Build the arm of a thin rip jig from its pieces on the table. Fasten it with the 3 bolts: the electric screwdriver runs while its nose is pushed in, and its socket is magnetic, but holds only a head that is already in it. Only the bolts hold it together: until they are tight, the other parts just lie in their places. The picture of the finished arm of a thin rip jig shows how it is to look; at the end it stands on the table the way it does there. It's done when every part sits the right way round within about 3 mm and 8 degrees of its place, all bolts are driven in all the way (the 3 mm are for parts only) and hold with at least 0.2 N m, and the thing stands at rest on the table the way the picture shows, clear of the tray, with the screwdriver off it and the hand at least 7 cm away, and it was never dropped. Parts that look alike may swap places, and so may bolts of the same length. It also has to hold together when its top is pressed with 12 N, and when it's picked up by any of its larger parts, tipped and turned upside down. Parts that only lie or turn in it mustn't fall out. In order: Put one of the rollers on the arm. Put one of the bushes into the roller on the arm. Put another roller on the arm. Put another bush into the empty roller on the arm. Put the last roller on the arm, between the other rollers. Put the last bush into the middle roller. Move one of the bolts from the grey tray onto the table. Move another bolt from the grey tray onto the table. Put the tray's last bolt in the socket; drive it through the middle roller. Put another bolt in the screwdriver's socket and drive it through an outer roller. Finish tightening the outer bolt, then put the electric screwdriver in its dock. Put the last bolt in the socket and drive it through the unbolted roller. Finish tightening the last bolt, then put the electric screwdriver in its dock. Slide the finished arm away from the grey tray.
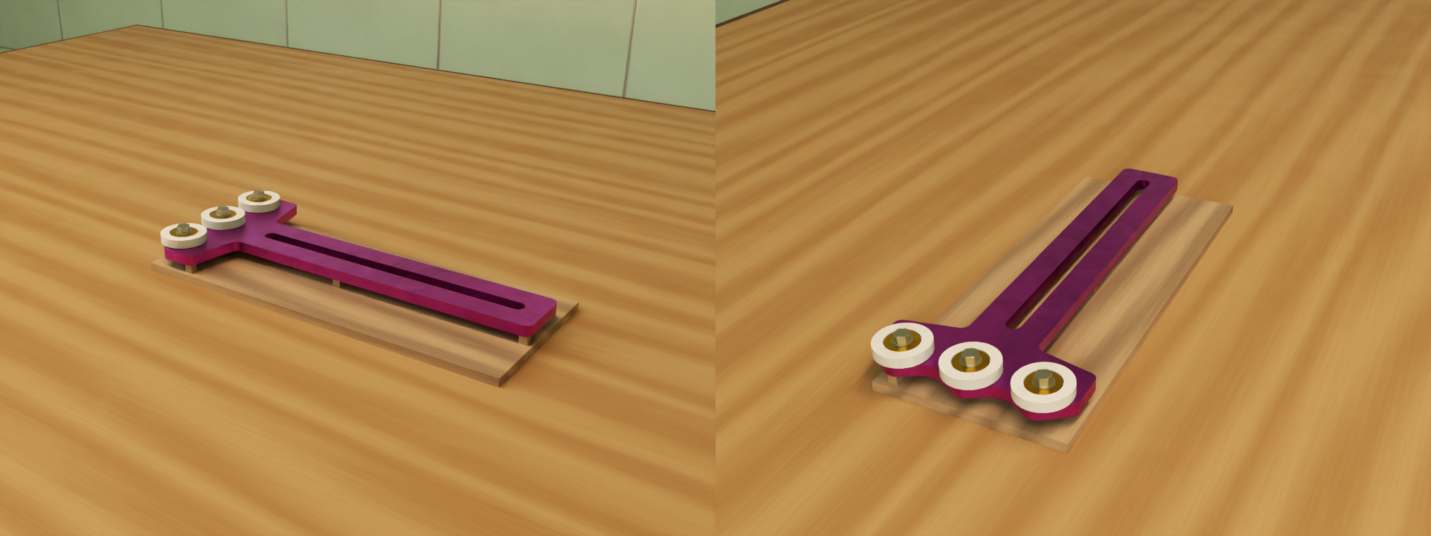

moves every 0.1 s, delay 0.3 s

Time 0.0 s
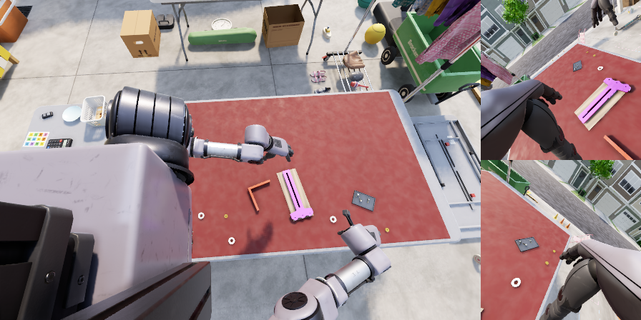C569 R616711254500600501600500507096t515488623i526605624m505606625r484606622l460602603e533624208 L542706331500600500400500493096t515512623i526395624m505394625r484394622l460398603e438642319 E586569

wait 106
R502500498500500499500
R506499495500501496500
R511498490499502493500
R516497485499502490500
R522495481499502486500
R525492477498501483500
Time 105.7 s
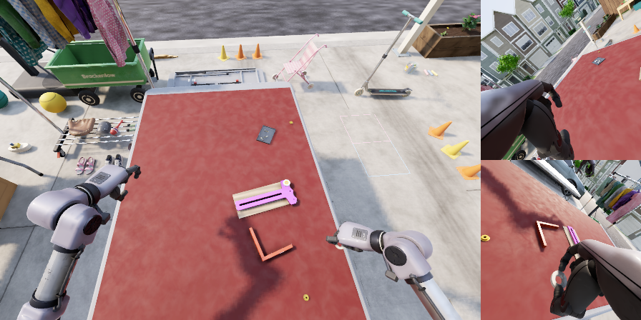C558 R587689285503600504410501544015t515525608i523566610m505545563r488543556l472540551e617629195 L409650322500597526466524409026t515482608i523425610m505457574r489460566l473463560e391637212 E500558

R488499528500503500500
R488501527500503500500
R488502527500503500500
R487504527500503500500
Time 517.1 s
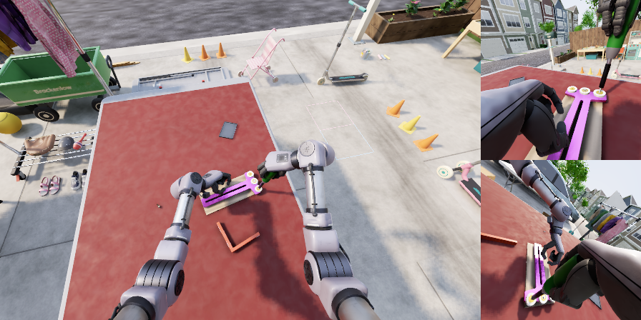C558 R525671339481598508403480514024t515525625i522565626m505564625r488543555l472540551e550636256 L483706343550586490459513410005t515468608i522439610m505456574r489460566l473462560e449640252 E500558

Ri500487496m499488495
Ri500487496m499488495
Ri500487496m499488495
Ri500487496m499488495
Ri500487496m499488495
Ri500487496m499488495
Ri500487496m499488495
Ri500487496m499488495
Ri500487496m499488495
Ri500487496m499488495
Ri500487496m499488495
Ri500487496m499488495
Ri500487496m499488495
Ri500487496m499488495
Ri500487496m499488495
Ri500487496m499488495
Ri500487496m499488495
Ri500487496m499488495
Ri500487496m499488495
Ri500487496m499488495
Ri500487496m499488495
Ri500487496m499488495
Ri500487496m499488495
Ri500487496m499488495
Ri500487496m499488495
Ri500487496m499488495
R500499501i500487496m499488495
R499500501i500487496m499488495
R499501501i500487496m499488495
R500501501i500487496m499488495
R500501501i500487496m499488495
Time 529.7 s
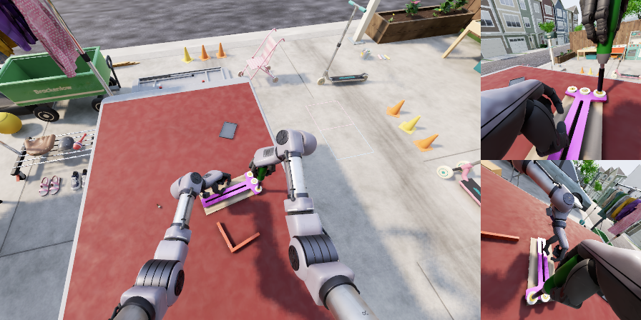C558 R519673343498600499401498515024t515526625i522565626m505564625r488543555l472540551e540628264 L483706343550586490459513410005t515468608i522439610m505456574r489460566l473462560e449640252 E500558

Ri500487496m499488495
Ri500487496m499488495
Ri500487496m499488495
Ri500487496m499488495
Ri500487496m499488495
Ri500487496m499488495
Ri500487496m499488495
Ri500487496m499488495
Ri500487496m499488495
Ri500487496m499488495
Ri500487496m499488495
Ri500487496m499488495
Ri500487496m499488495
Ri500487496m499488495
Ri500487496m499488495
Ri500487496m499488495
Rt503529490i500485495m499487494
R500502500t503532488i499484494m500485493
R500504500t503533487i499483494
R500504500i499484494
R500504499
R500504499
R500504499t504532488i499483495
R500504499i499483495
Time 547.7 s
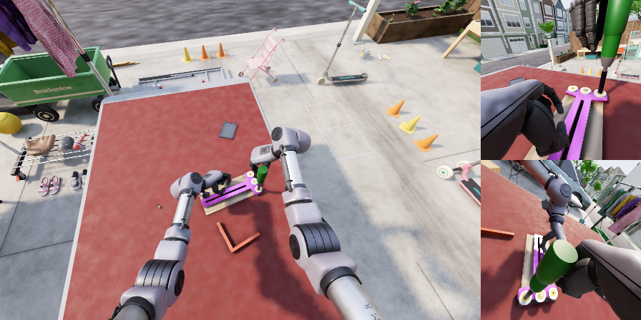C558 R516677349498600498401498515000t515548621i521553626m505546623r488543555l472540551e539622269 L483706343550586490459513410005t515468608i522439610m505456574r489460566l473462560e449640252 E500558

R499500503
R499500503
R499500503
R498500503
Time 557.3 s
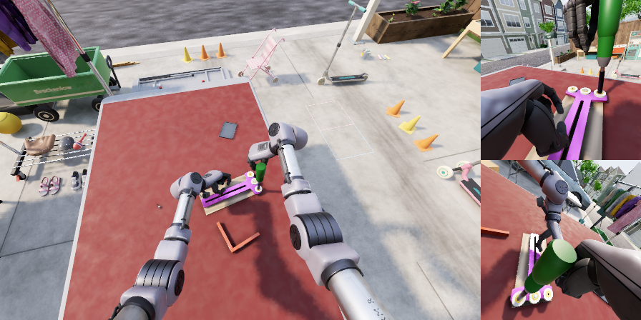C558 R515677352498600499401498515000t515548621i521553626m505546623r488543555l472540551e539616274 L483706343550586490459513410005t515468608i522439610m505456574r489460566l473462560e449640252 E500558

hold
hold
hold
hold
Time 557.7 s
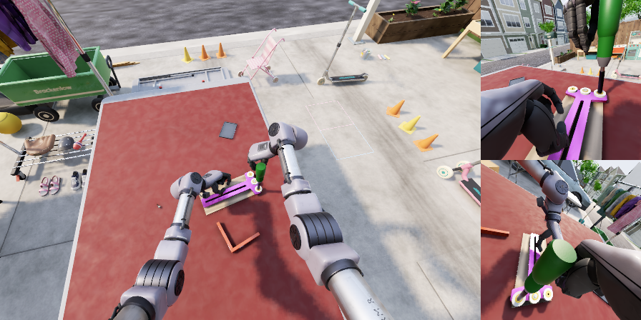C558 R515677352498600499401498515000t515548621i521553626m505546623r488543555l472540551e539616274 L483706343550586490459513410005t515468608i522439610m505456574r489460566l473462560e449640252 E500558

hold
hold
hold
hold
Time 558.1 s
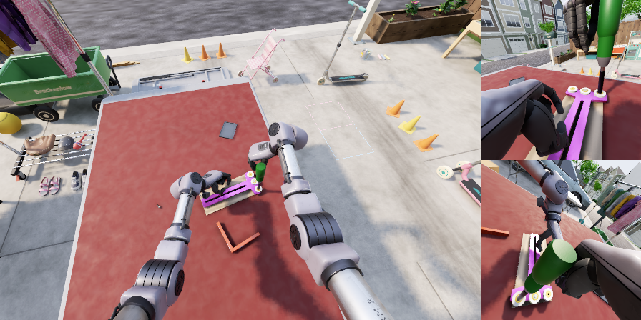C558 R515677352498600499401498515000t515548621i521553626m505546623r488543555l472540551e539616274 L483706343550586490459513410005t515468608i522439610m505456574r489460566l473462560e449640252 E500558

hold
hold
hold
hold
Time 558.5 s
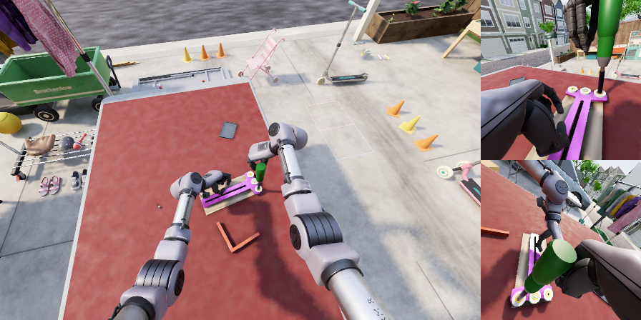C558 R515677352498600499401498515000t515548621i521553626m505546623r488543555l472540551e539616274 L483706343550586490459513410005t515468608i522439610m505456574r489460566l473462560e449640252 E500558

hold
hold
hold
hold
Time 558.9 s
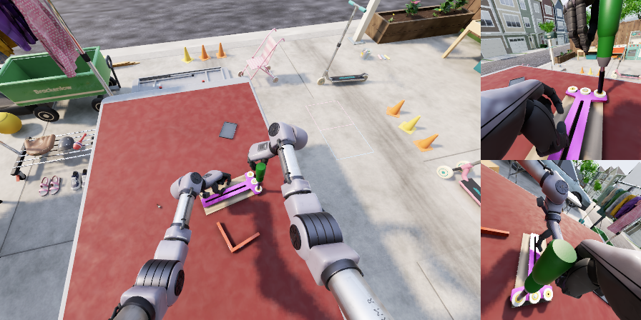C558 R515677352498600499401498515000t515548621i521553626m505546623r488543555l472540551e539616274 L483706343550586490459513410005t515468608i522439610m505456574r489460566l473462560e449640252 E500558

L499502500
L498504500
L498505500
L499506500
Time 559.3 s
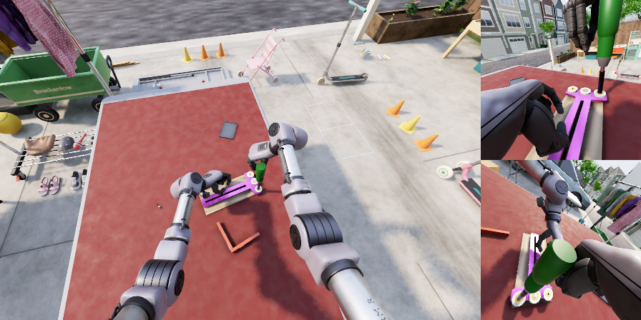C558 R515677352498600499401498515000t515548621i521553626m505546623r488543555l472540551e539616274 L483706343550586490459513410005t515468608i522439610m505456574r489460566l473462560e449640252 E500558

L499505501
L498505500
L498505500
L499505500
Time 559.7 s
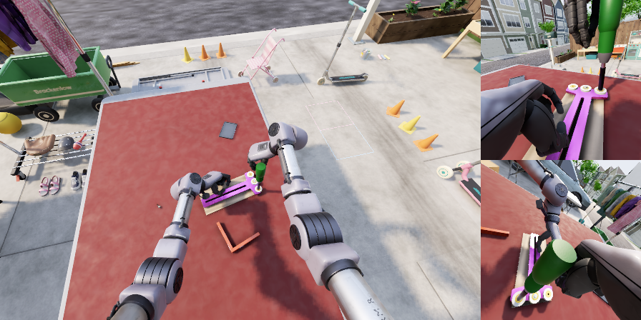C558 R515677352498600499401498515000t515548621i521553626m505546623r488543555l472540551e539616274 L482708343550586490459513410005t515468608i522439610m505456574r489460566l473462560e449639253 E500558

L500504501
R500500501 L500503500
L500503500
L500504500
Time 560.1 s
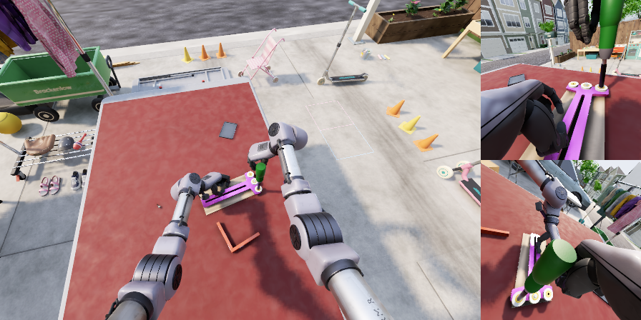C558 R515677352498600499401498515000t515548621i521553626m505546623r488543555l472540551e539616274 L482710344550586490459513410005t515468608i522439610m505456574r489460566l473462560e448638255 E500558

L500500500
L501499499
hold
hold
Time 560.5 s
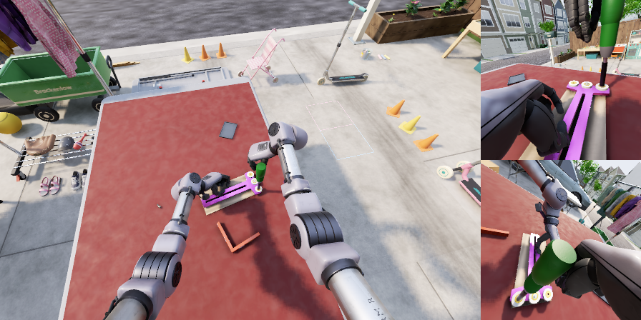C558 R515677352498600499401498515000t515548621i521553626m505546623r488543555l472540551e539616274 L481711344550586490459513410004t517467608i522439610m505456574r489460566l473462560e448637256 E500558

Lt500501501
hold
hold
hold
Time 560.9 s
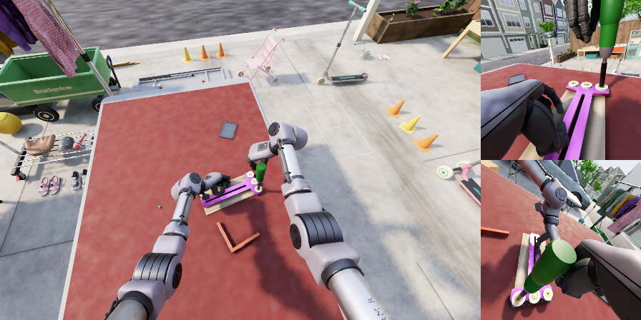C558 R515677352498600499401498515000t515548621i521553626m505546623r488543555l472540551e539616274 L482711344550586490459513410004t515467608i522439610m505456574r489460566l473462560e448637256 E500558

hold
hold
hold
hold
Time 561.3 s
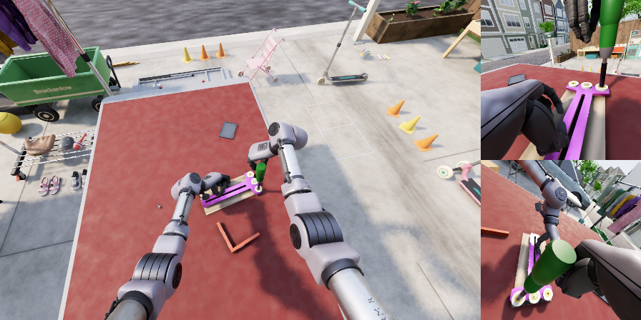C558 R515677352498600499401498515000t515548621i521553626m505546623r488543555l472540551e539616274 L482711344550586490459513410005t515468608i522439610m505456574r489460566l473462560e448637256 E500558

R501500501
R502498502
R503494504
R503488504
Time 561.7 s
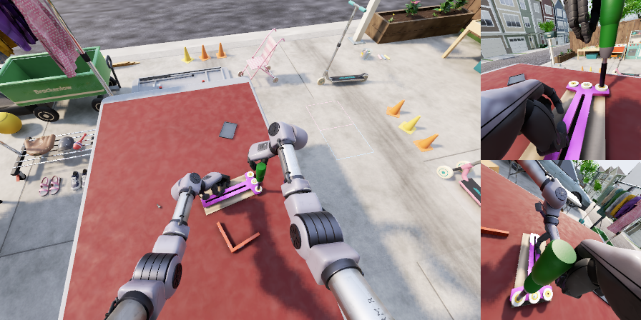C558 R515677352498600499401498515000t515548621i521553626m505546623r488543555l472540551e539616274 L482711344550586490459513410004t515468608i522439610m505456574r489460566l473462560e448637256 E500558

R502481503
R501475501
R500471500
R500469500
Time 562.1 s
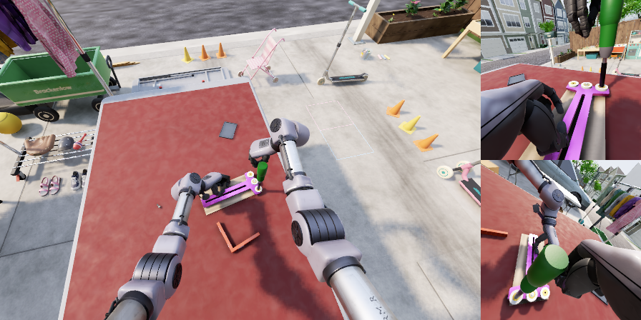C558 R516673354498600499401498515000t515548621i521553626m505546623r488543555l472540551e540614275 L482711344550586490459513410005t516468608i522439610m505456574r489460566l473462560e448637256 E500558

R500468500
R500469500
R500473499
R501480497t503519490i499483493m500493495r500500501
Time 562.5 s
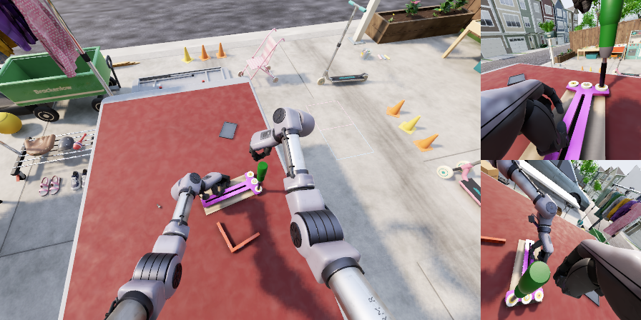C558 R516660354498600499401498516000t515548621i521553626m505546623r488543555l472540551e539615274 L482711344550586490459513410004t516468608i522439610m505456574r489460566l473462560e448637256 E500558

R502487495t501500499i500501499m500509501r500499504l500499503
R502493493t500473504i502519501m500531504r500498508l501497506
R502498492t499462504i503532500m500539503r500499507l500499505
R502501492t499462503i502525500r500499506l500499505
